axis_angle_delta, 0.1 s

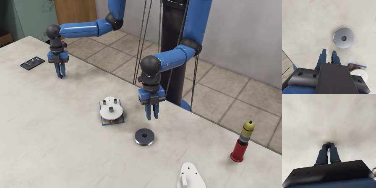R 462 -337 17, 15 14 -98, -65 76 1, 13. L 461 243 62, 12 16 -98, 80 -61 0, 21. Base. Camera 1096 659 818, -61 -46 -65, -60 80 0

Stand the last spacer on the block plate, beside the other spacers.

right position: 0.0 0.0 1.3; rotation: -0.70 -0.71 -0.03 0.1; gripper: 0.0
base: 0.0 0.0 0.0
